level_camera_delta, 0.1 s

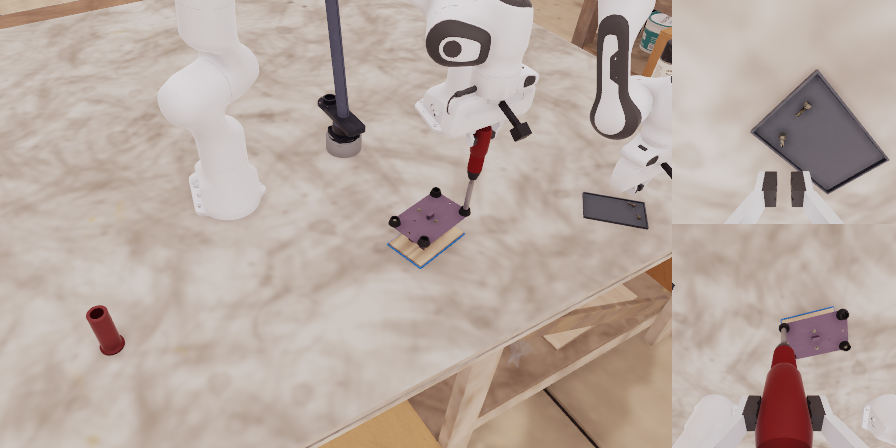R 295 661 932, 0 100 0, -88 0 -48, 37. L 732 885 1033, 0 100 0, -87 0 -50, 11. Camera 1705, 0 70 72, 100 0 0

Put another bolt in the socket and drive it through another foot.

R500503500500500500490 L500500500
